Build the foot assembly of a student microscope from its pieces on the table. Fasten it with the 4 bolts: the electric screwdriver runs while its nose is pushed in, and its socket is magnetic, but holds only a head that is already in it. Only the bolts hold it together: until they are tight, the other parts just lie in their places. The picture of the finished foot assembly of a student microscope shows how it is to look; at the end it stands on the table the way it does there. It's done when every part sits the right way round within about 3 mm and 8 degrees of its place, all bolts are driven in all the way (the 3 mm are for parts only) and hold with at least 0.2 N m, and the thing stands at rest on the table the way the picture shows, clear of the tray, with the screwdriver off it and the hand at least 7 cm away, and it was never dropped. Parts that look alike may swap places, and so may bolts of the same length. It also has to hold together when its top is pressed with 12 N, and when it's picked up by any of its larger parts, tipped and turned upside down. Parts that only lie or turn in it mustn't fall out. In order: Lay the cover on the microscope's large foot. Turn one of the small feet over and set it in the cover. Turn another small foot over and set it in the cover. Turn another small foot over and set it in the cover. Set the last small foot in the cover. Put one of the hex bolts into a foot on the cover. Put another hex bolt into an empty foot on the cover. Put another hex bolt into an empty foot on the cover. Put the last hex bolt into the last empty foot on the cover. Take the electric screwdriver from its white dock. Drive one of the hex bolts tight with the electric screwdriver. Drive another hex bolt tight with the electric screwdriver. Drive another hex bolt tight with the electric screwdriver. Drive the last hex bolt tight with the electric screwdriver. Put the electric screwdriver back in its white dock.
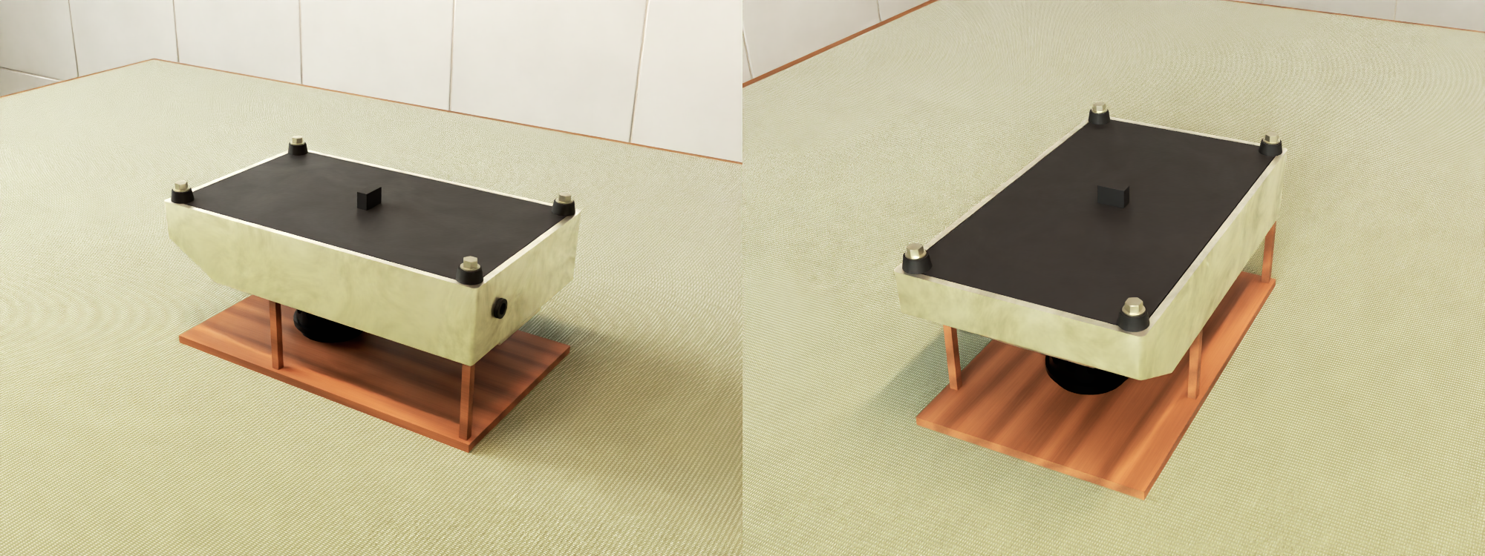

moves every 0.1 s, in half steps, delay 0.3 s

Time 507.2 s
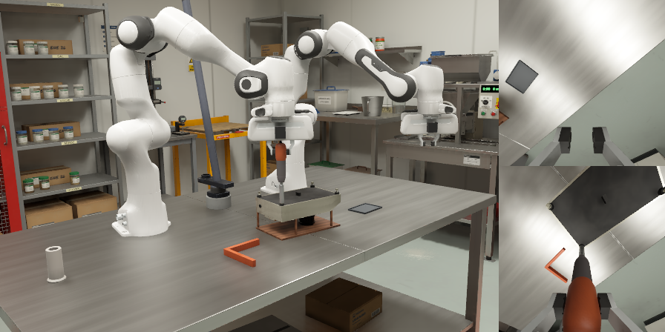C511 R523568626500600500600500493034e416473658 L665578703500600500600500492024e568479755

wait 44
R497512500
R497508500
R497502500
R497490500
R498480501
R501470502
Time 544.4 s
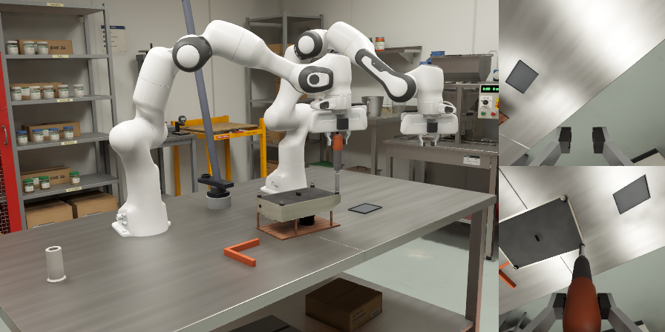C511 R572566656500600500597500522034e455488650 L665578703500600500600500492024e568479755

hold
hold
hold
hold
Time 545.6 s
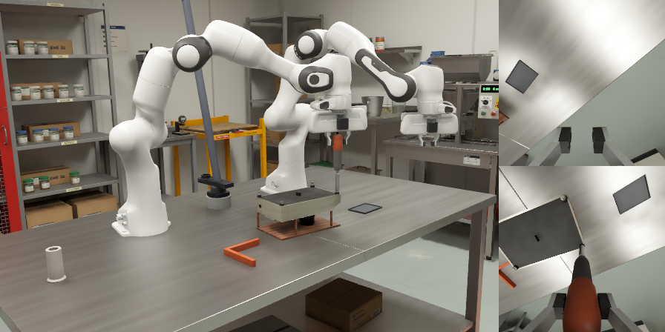C511 R572566656500600500597500522034e455488650 L665578703500600500600500492024e568479755

hold
hold
hold
hold
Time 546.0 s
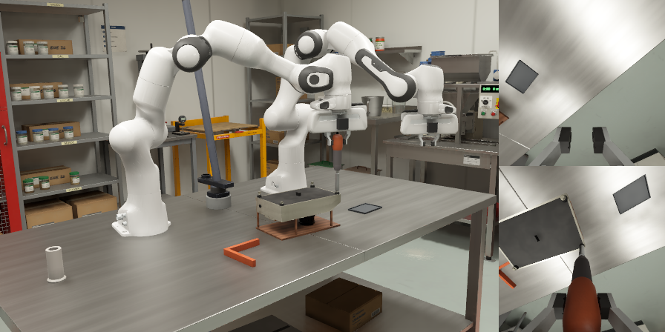C511 R572566656500600500597500522034e455488650 L665578703500600500600500492024e568479755

hold
hold
hold
hold
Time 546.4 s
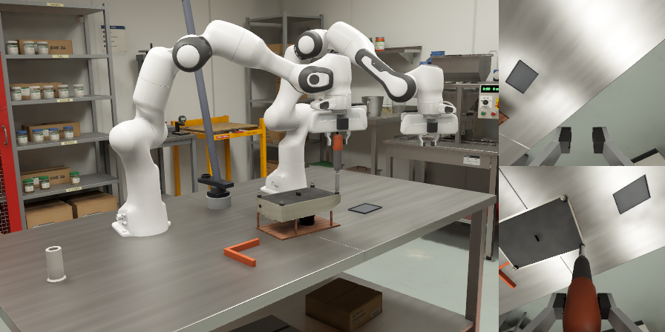C511 R572566656500600500597500522034e455488650 L665578703500600500600500492024e568479755

hold
hold
hold
hold
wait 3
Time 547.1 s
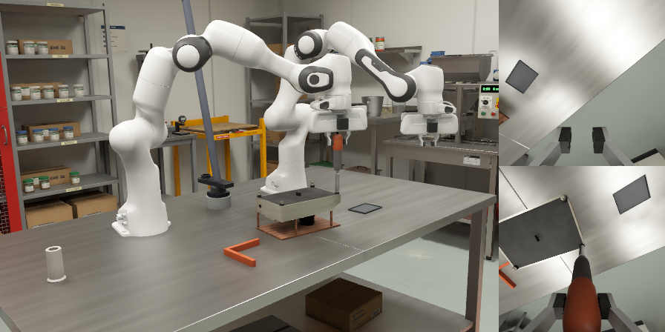C511 R572566656500600500597500522034e455488650 L665578703500600500600500492024e568479755

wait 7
R500502500
R500496500
R500490500
R500484500
hold
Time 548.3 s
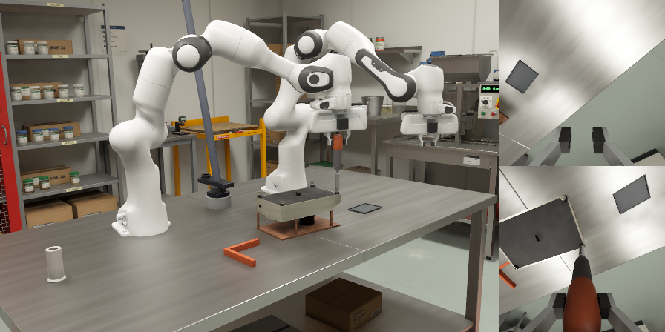C511 R572566656500600500597500522034e455488650 L665578703500600500600500492024e568479755

R500488500
R500498500
hold
hold
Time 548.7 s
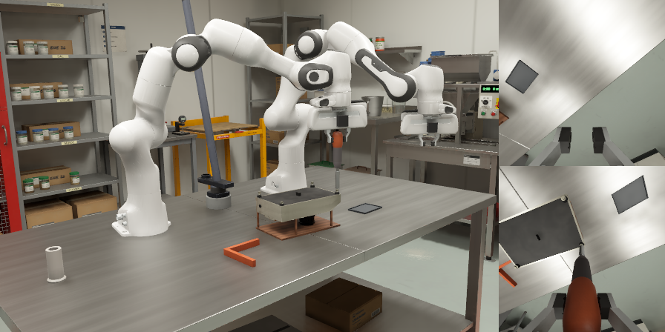C511 R572564656501600500597499522034e454488650 L665578703500600500600500492024e568479755

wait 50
R498500501
hold
hold
hold
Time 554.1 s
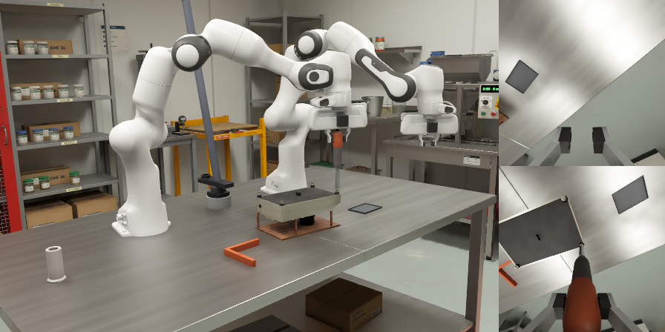C511 R572564656501600500597499522034e454488650 L665578703500600500600500492024e568479755

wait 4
R500504500
R500510500
R499514498
R500512500
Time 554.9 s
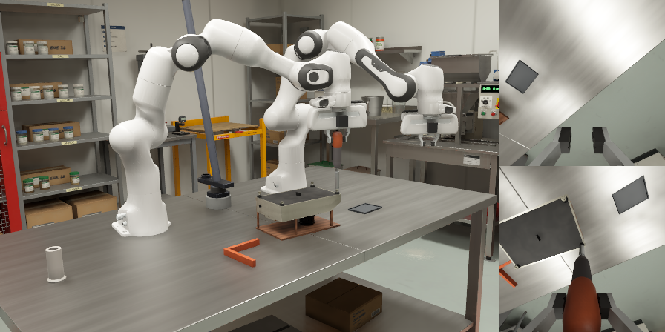C511 R572564656501600500597499522034e454488650 L665578703500600500600500492024e568479755

R500508500
R500512500
hold
R500512500
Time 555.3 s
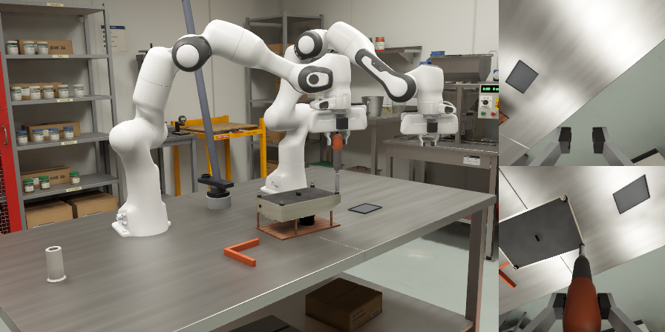C511 R572566656501600500597499522034e454488650 L665578703500600500600500492024e568479755

hold
R500512500
hold
R499512498
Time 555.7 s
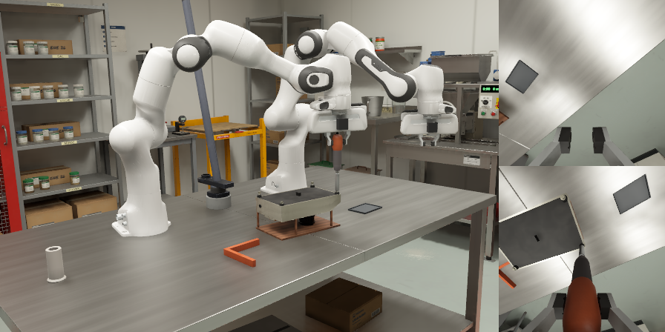C511 R572567656500600500597500522034e455488650 L665578703500600500600500492024e568479755

hold
R500512500
R498512501
hold
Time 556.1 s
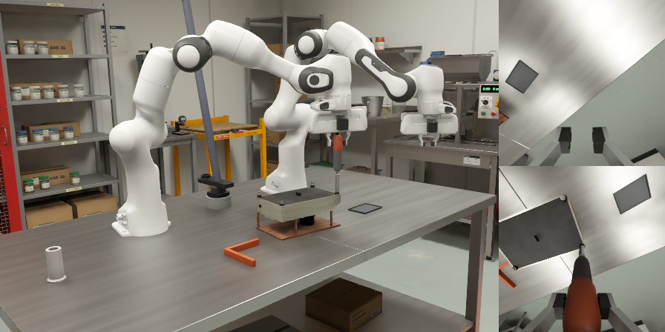C511 R572567656500600500597500522034e455488650 L665578703500600500600500492024e568479755

R499512498
hold
R500512500
hold
